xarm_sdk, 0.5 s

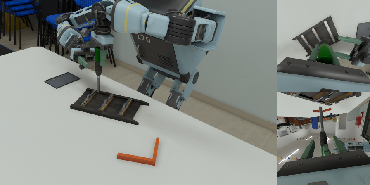R 454 -54 927, 31 95 -9, -95 30 -14, 60. L 467 2 965, 6 -2 -100, -33 -94 0, 31. Base. Camera 1242 784 1461, -70 -51 -50, -63 77 8
right.set_servo_cartesian([453.7, -53.8, 926.6, -121.4, 80.5, -49.1])
right.set_gripper_position(467)
left.set_servo_cartesian([467.5, 1.7, 965.4, -179.9, -3.4, -19.5])
left.set_gripper_position(241)
base.move(0.0, 0.0, 0.0)

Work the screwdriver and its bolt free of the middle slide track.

right.set_servo_cartesian([456.1, -51.1, 934.4, 62.6, 89.7, -226.7])
left.set_servo_cartesian([467.3, 1.7, 966.4, -179.8, -3.4, -19.6])
left.set_gripper_position(2)
base.move(0.0, 0.1, 0.0)
